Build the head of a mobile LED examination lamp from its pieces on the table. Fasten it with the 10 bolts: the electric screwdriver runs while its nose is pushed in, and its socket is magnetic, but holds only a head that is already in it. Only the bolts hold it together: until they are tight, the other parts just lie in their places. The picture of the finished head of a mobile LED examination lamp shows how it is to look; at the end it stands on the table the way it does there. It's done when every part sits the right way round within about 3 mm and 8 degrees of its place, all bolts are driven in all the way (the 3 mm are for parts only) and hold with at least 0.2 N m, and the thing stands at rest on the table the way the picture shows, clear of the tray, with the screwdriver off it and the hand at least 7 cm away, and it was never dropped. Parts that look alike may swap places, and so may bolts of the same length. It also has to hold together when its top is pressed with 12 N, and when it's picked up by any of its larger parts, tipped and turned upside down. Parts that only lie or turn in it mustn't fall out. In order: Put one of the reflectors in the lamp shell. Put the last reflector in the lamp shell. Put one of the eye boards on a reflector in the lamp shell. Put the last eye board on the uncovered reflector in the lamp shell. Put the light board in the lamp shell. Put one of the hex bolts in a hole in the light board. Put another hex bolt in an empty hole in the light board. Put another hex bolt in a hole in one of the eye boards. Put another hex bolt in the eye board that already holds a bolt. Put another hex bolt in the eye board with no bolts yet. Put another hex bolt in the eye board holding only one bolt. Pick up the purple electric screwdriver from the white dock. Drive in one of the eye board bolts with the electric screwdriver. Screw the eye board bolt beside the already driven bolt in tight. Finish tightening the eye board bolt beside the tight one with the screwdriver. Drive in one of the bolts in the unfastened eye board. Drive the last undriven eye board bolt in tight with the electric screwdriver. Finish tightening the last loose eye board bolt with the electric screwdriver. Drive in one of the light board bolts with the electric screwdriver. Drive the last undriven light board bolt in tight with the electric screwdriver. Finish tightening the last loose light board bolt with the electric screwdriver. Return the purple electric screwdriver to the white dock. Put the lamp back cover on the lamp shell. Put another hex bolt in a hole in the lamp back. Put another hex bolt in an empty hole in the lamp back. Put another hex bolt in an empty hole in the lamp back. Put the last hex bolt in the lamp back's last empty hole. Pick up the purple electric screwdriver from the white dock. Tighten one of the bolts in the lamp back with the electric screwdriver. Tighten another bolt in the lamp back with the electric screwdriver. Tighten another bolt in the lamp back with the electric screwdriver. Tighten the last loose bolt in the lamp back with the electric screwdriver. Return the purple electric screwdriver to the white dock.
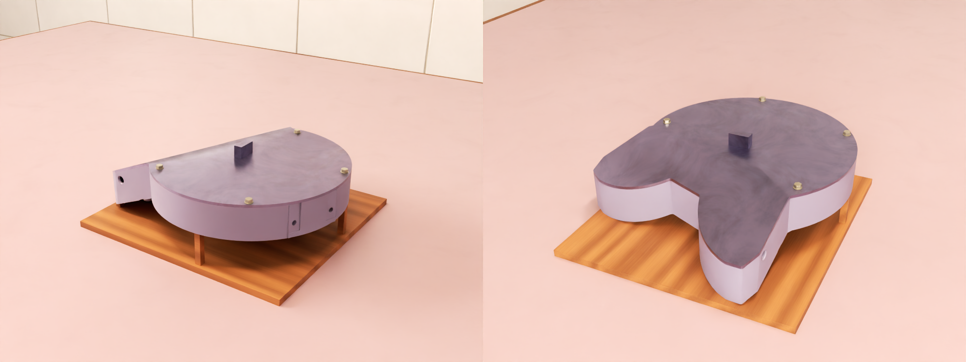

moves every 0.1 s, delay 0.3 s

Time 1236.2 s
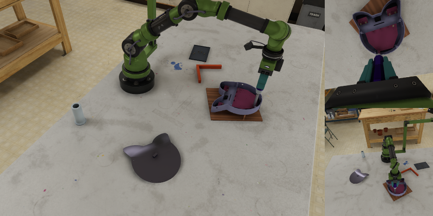C545 R602663448502600500546500589027e529599478

R500501500
R501501500
hold
hold
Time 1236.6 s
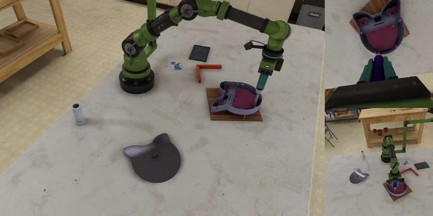C545 R602663448502600500546500589027e529598478

hold
hold
hold
hold
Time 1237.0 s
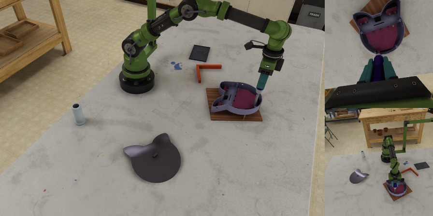C545 R602663448501600500546500589027e529599478

hold
hold
hold
hold
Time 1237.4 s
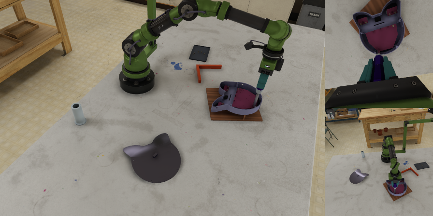C545 R602663448501600500546500589027e529599478

hold
hold
hold
hold
